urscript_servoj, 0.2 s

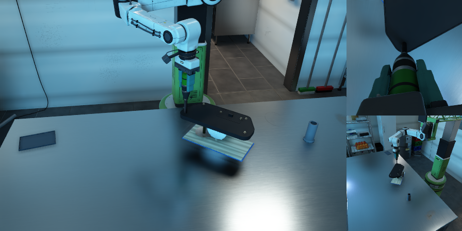R joints 84 86 -98 119 -98 85 97, 654 -149 260, 0 0 -100, 87 49 0, 36. Torso joints 509. Base. Camera 1739 -353 844, -83 12 -55, 14 99 0
servoj([1.4683, 1.4954, -1.7132, 2.0830, -1.7021, 1.4852, 1.6863])
rq_move(158)
set_torso([0.509])
set_base([0.000, 0.000, 0.0000])

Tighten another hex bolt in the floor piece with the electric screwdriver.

servoj([1.4670, 1.4938, -1.7194, 2.0827, -1.7117, 1.4845, 1.6902])
rq_move(255)
